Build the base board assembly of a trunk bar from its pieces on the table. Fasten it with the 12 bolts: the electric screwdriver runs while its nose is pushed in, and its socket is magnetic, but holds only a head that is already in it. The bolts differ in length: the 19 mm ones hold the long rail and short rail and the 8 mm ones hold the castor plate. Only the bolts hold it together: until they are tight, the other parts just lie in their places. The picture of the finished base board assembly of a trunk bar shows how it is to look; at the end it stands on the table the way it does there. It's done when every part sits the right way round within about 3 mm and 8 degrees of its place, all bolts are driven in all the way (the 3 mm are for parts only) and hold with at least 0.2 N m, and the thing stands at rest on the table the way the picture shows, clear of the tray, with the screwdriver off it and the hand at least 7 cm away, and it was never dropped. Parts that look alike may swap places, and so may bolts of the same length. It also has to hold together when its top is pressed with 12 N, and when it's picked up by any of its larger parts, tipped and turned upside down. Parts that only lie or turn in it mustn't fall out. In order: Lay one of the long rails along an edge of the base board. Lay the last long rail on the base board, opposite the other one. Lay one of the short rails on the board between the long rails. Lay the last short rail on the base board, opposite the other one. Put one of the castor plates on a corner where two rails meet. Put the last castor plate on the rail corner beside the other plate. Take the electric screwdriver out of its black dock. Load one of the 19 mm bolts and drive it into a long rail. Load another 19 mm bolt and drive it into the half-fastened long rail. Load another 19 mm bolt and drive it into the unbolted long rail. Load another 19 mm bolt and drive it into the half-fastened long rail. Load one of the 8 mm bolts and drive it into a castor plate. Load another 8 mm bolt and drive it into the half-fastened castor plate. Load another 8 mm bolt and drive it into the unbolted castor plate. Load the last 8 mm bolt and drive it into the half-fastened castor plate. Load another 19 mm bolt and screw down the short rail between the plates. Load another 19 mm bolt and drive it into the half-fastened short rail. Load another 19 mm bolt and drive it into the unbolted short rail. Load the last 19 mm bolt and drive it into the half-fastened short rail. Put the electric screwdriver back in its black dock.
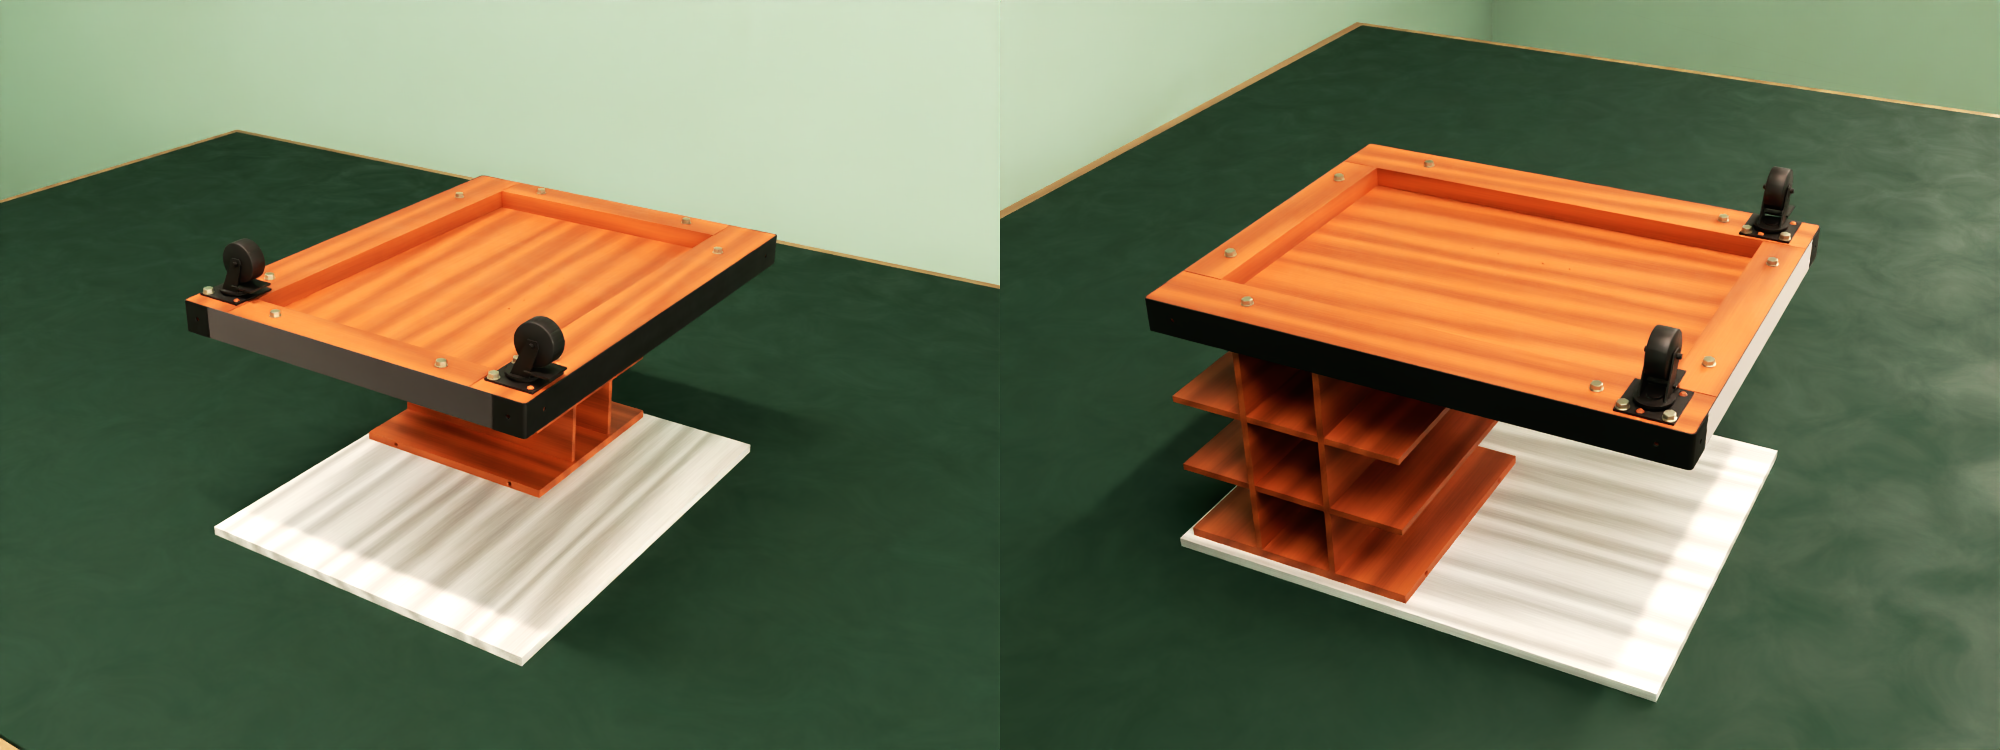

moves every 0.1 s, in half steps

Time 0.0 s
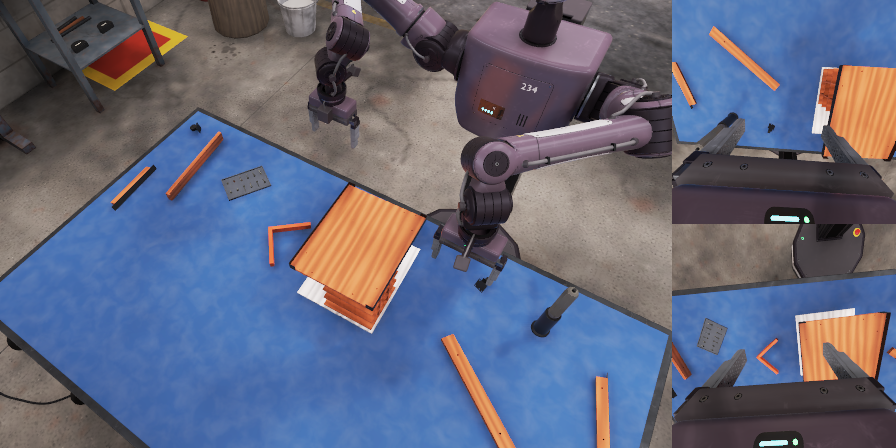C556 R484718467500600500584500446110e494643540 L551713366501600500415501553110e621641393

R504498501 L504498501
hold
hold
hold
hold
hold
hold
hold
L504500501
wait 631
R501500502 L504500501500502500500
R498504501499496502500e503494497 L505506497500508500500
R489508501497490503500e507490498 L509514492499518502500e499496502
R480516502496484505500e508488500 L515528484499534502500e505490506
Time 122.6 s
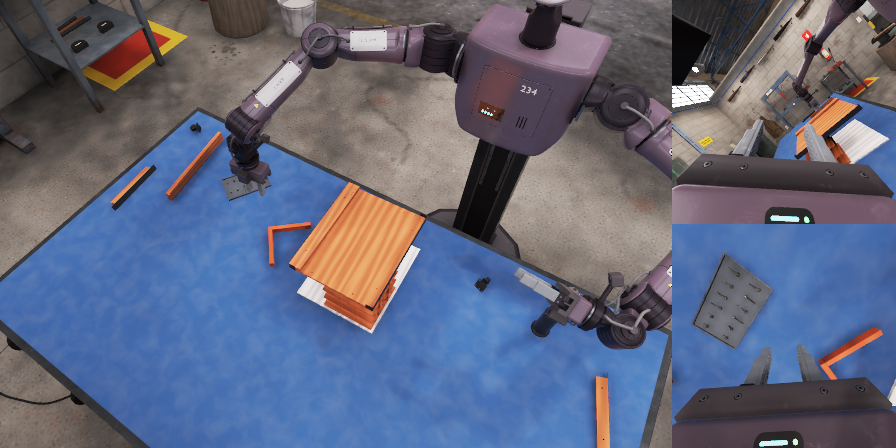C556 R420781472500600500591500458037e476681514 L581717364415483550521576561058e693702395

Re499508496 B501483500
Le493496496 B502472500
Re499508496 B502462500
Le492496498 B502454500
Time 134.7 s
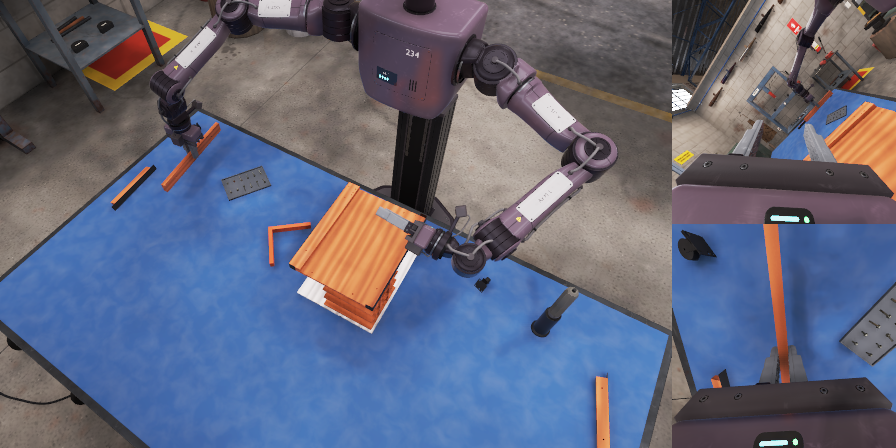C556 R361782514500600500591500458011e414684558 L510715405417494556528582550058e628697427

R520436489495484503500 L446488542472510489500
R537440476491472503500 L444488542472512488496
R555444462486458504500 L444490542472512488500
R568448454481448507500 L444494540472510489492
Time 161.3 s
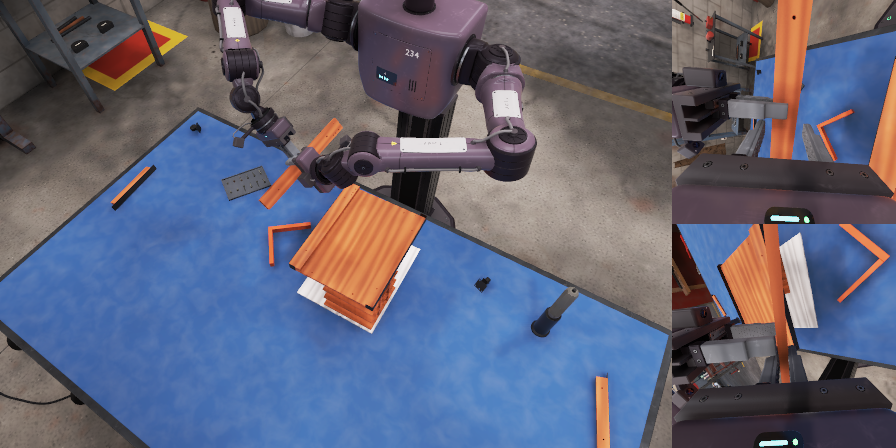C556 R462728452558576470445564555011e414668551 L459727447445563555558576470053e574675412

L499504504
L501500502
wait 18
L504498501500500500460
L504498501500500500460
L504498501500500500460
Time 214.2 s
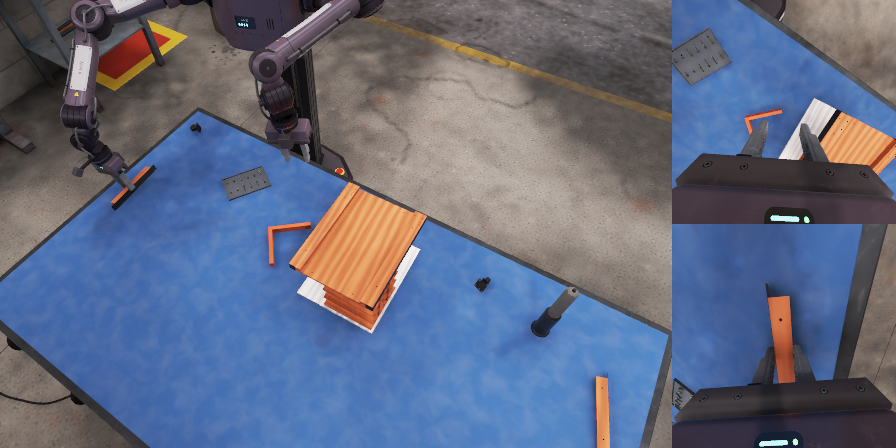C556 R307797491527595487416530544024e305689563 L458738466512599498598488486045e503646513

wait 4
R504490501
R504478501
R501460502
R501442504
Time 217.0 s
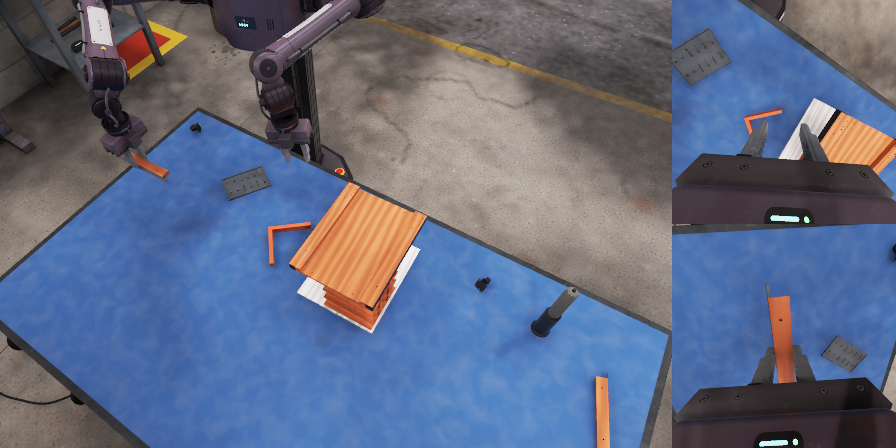C556 R344741468500600500551500586024e329657540 L458738466512599498598488486045e503646513

R501500502
hold
hold
hold
hold
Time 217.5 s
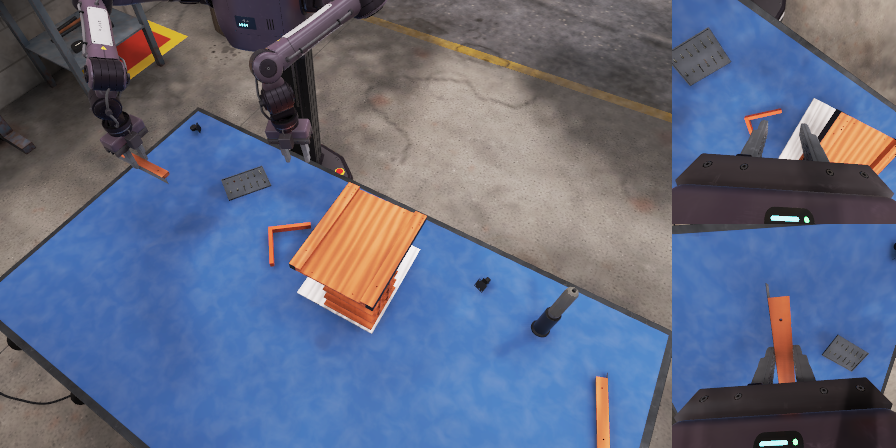C556 R345741468500600500551500586024e329657540 L458738466512599498598488486045e503646513

B502504500
B504511500
B507517500
B509523500
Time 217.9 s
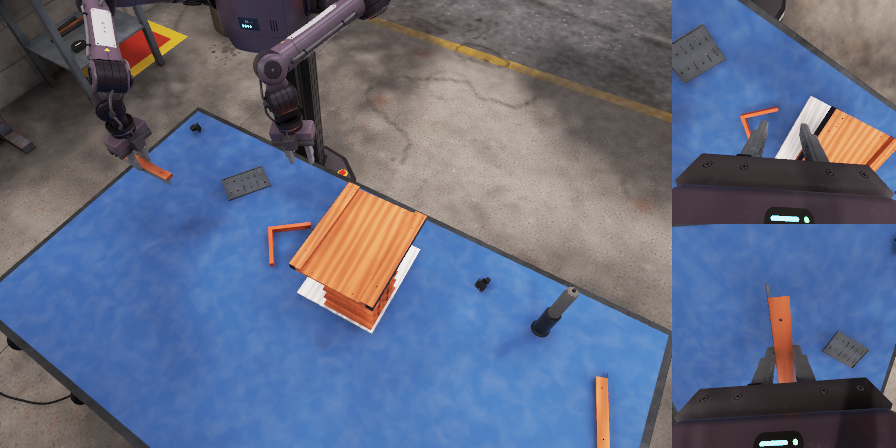C556 R349741465501600500551500586024e333657538 L462738463512599498598487486045e507646511

B512530500
B514536500
B517541500
B519545500
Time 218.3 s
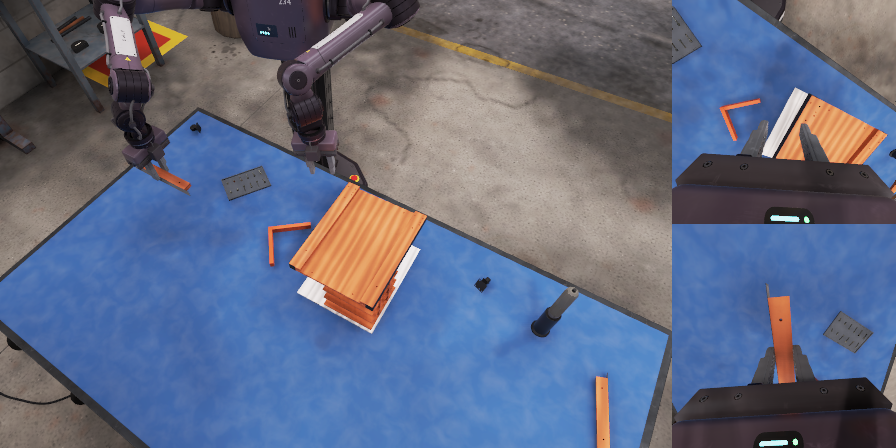C556 R364741456500600500551500586024e347657529 L478738453512599498598488486045e521646502

B520550500
B522554500
B523557500
B524560500
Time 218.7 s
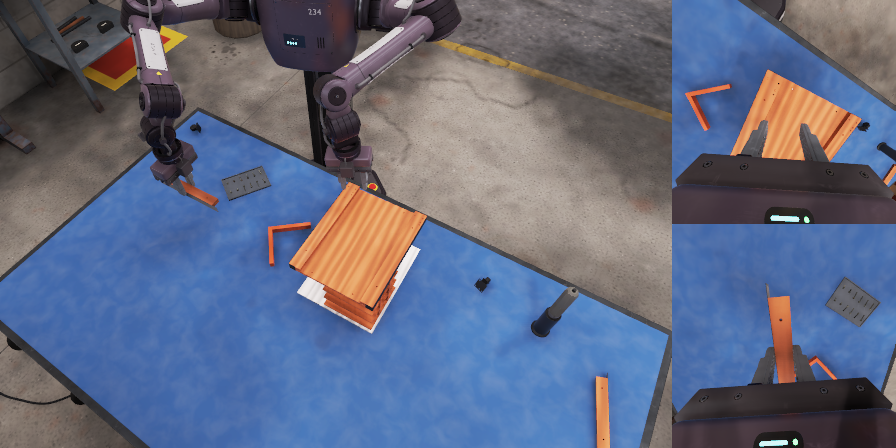C556 R386741442500600500551500586024e368657515 L500738439512599498598488486045e542646489

B525563500
B526565500
B527566500
B527566500
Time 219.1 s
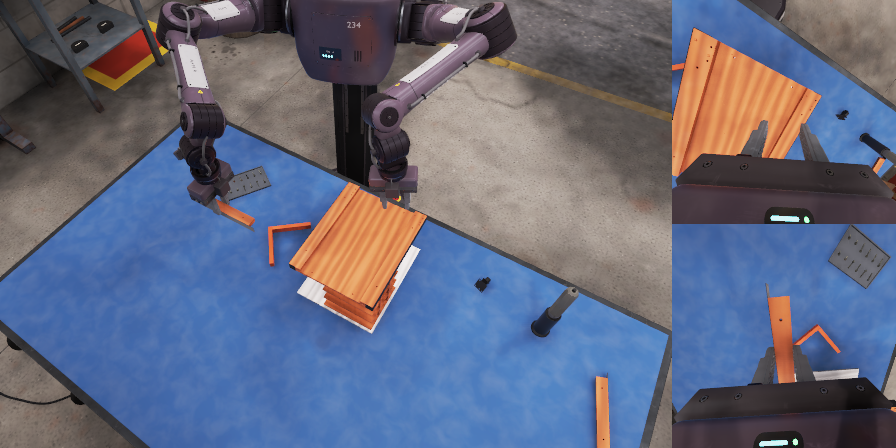C556 R413741425500600500551500586024e394657499 L526738422512599498598488486045e568646472

B527565500
B526565500
B525563500
B525561500
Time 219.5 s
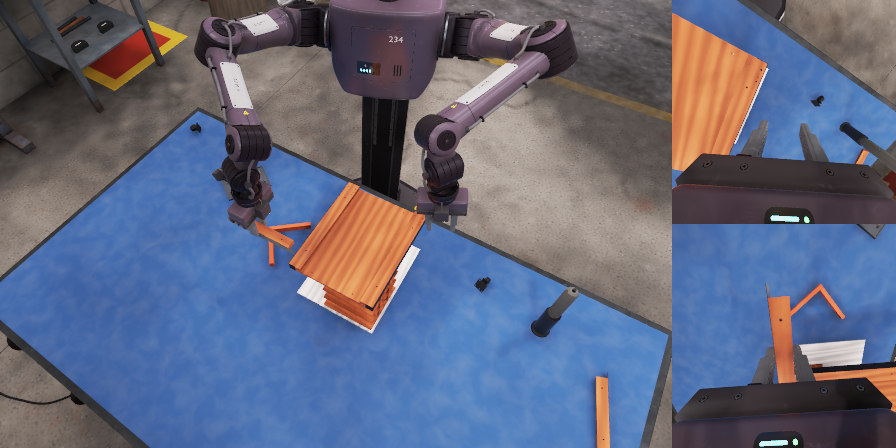C556 R439741409500600500551500586024e420657483 L552738406512599498598488486045e595646456

B524559500
B522556500
B521551500
B519547500
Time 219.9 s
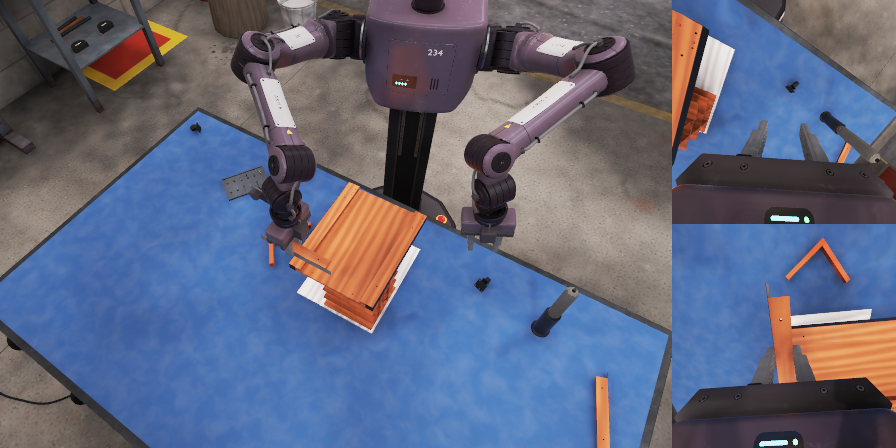C556 R461741394500600500551500586024e443657468 L575738392512599498598488486045e617646441

B517542500
B515537500
B513531500
B510526500
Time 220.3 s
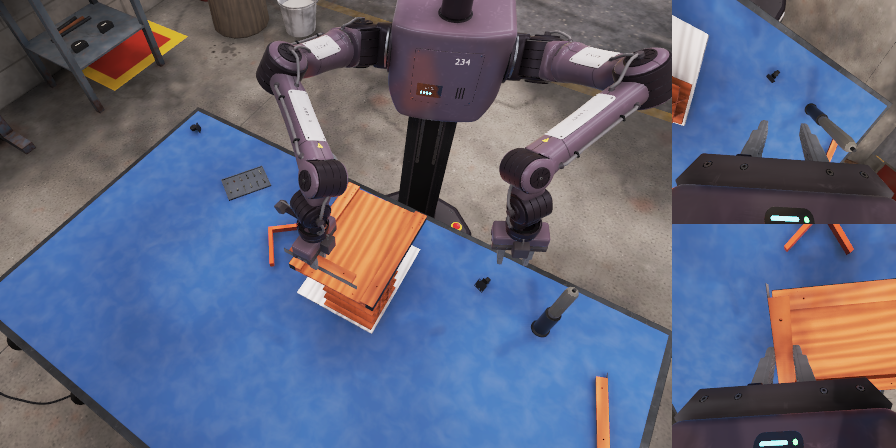C556 R475741386500600500551500586024e458657459 L589738383512599498598488486045e633646432

B508519500
B505513500
B502506500
hold
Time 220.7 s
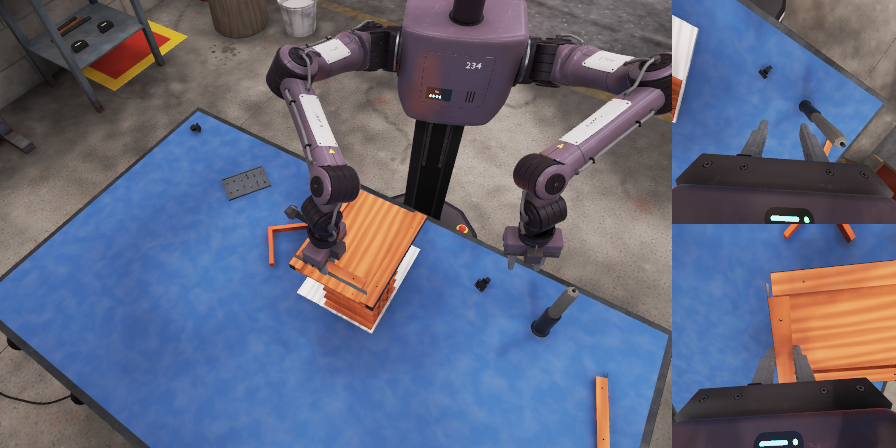C556 R480741383500600500551500586024e463657455 L593738380512599499598488486045e638646428

hold
hold
hold
hold
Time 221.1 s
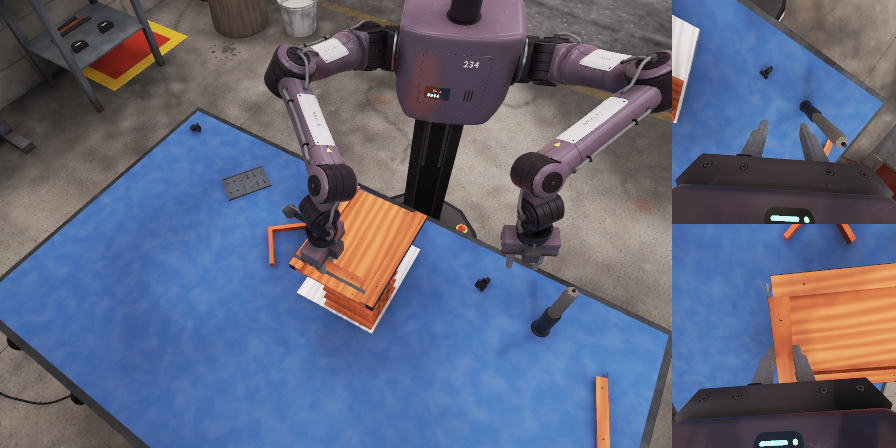C556 R479741383500600500551500586024e463657455 L592738381512599498598488486045e638646428

hold
hold
hold
hold
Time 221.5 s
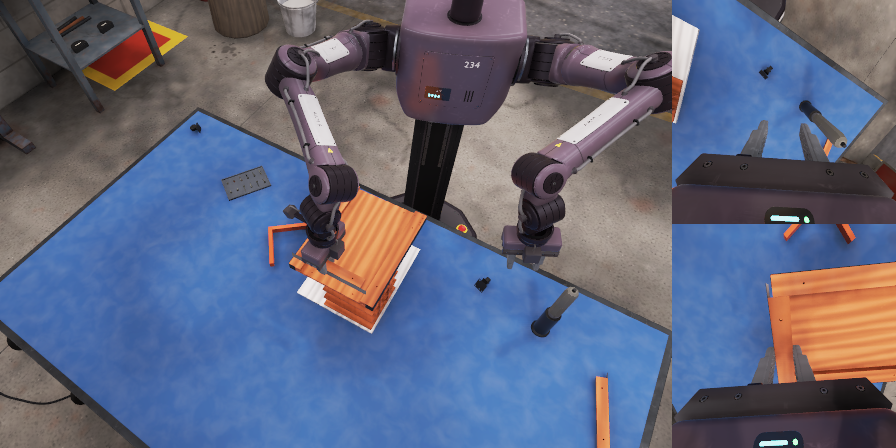C556 R479741383500600500551500586024e463657455 L593738381512599498598488486045e638646428

hold
hold
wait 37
R501504502
R499512502501500502500
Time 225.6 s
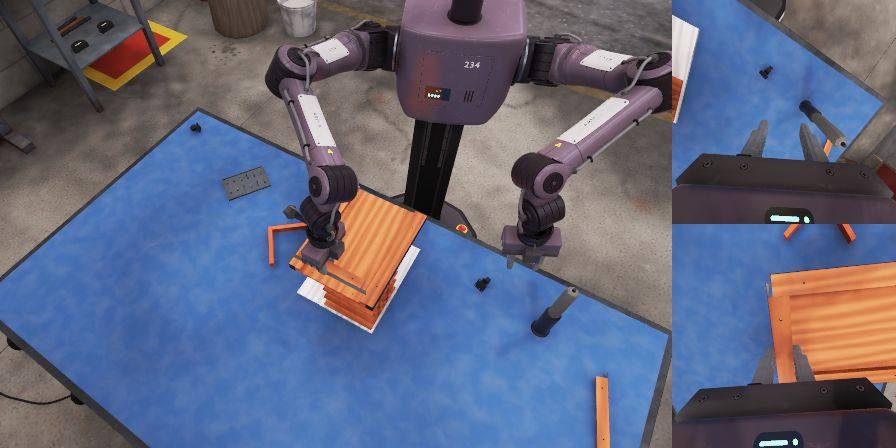C556 R479742383500600500551500586024e463657455 L593738381512599498598488486045e638646428

R498524501503500505500
R498538499503500505500
R498542499503500505500
R498534499
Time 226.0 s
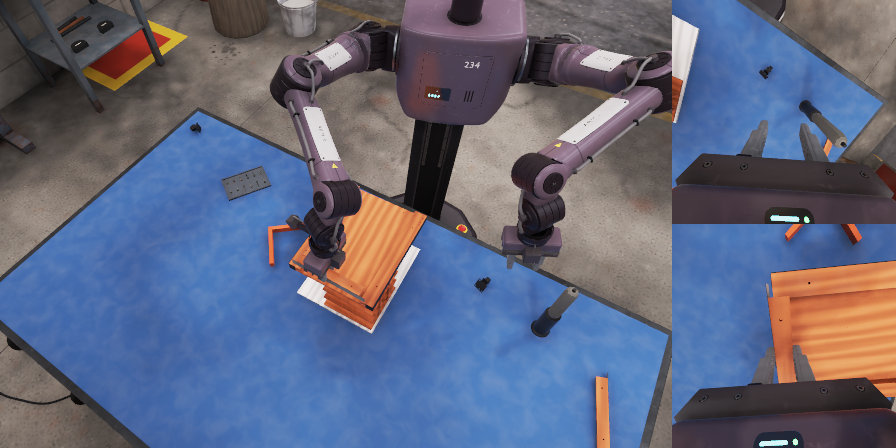C556 R478750382496600503551499586024e466660452 L593738380512599498598488486045e638646428

R499524502499500502500
R499514504
R501508504
R501506502
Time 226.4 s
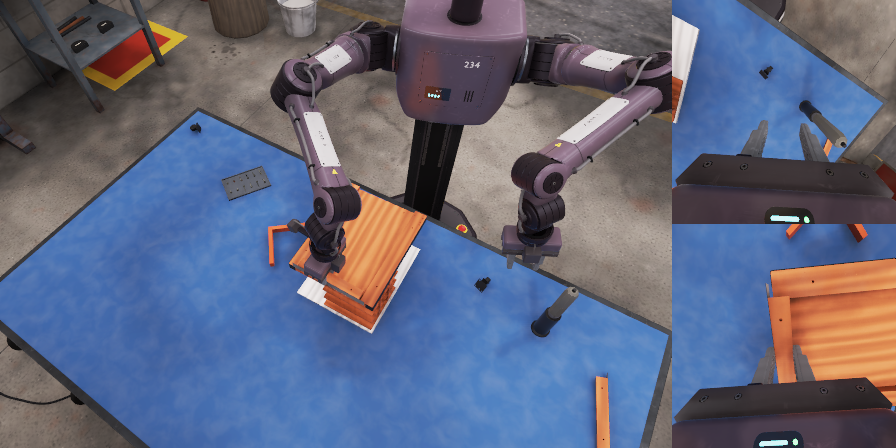C556 R478754382496600502551500586024e466663451 L592738381512599498598488486045e638646428

hold
hold
hold
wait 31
R501500504
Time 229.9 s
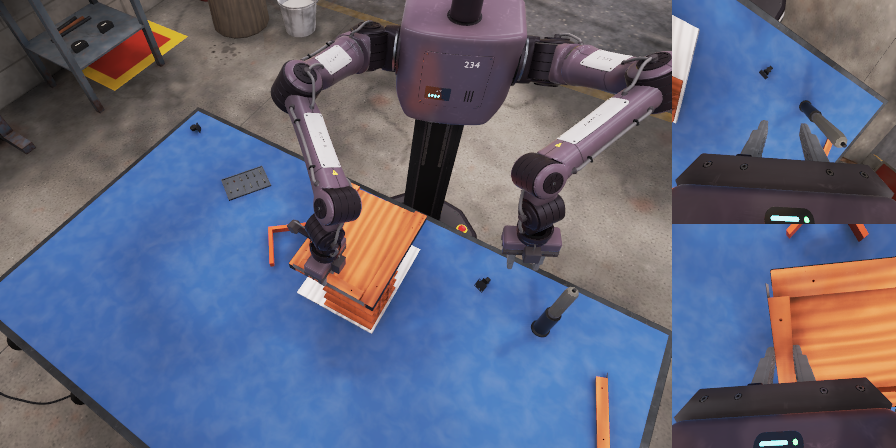C556 R478754382496600502551500586024e466663451 L593738381512599498598488486045e638646428

R500504506502500501500
R500508506
R501508504
R503506503
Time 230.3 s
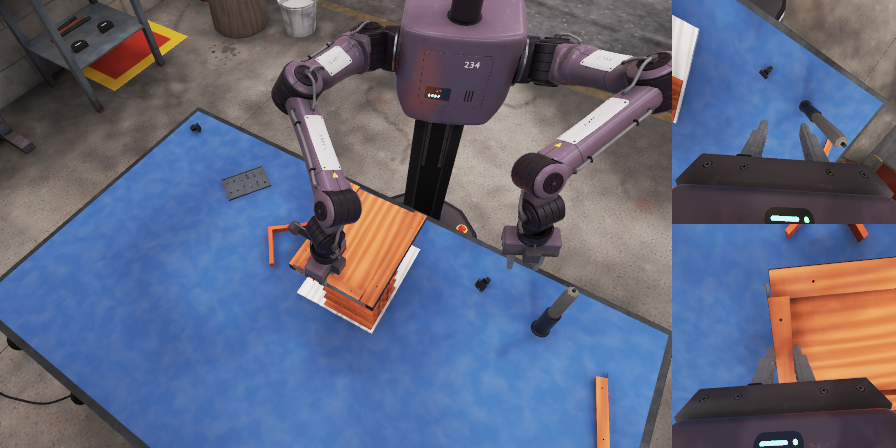C556 R478756383496600503551499586024e466664451 L593738380512599498598488486045e638646428

hold
R506500502
hold
R504500501
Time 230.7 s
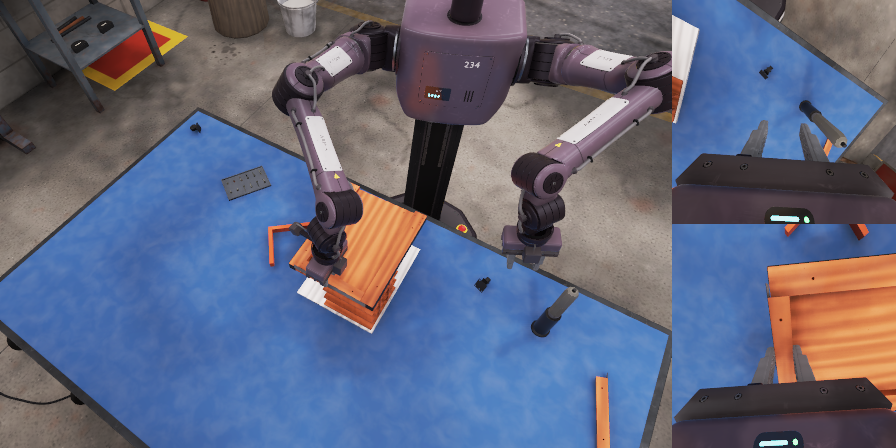C556 R479756383496600503551499586024e467664450 L593738381512599498598488486045e638646428

R502500501499500498500
R504502501497500495500
R504504501495500494500
R503504503
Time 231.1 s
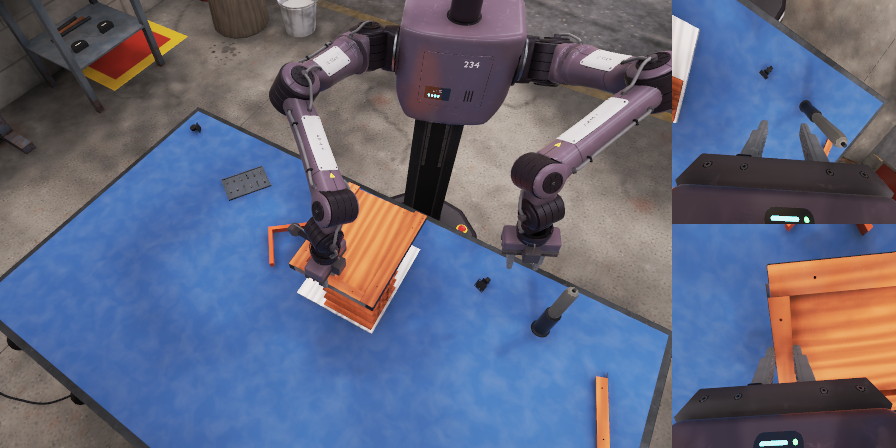C556 R479757382499600501551500586024e465665451 L592738381512599498598488486045e638646428

R501504502497500497500
R501506502
R501506504
R502504507
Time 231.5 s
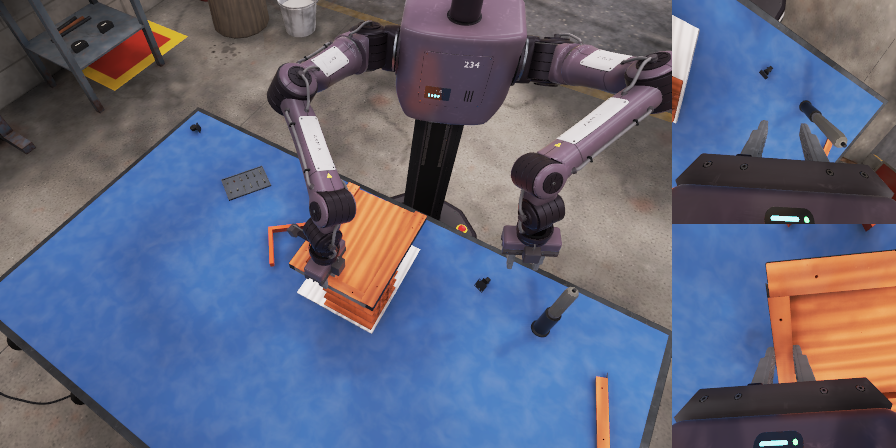C556 R479759383500600500550500586024e463666452 L592738381512599498598488486045e638646428

R504502507
R504502507
R502502507
R502504507
